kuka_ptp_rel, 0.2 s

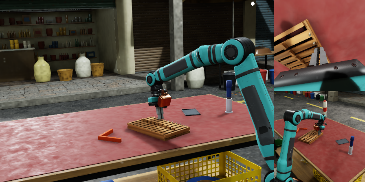R joints -11 18 94 3 79 -165, 755 147 45, -21 1 -98, -8 -100 0, 6. Base. Camera -666 1140 532, 85 -50 -19, -52 -85 -5

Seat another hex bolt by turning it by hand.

PTP_REL {A1 -0.39, A2 -1.36, A3 1.68, A4 -1.10, A5 -3.80, A6 -0.57}
GRIP(3.5)
